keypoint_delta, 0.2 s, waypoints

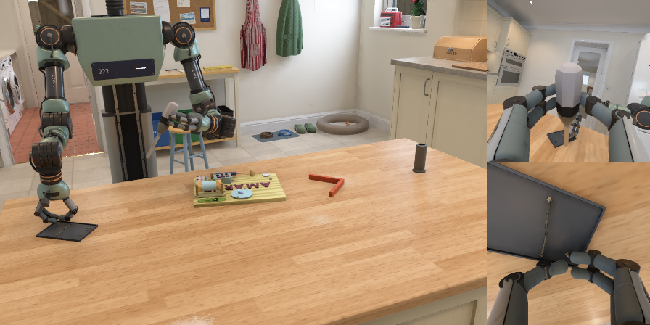R -596 605 1197, -10 99 14, -99 -8 -12, 2, tips 0 -9 127, 12 10 129, -12 10 129. L -249 322 1335, -73 -32 -61, -59 -18 79, 27, tips 0 22 144, 12 -23 146, -12 -22 146. Base. Camera 617, -1 34 94, 100 4 0

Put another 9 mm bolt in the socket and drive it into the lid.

R500504501506500500496499499t500496502i500502502m500502501 L500500500508503488491497511t500470485i500525490m500525490 B500499500
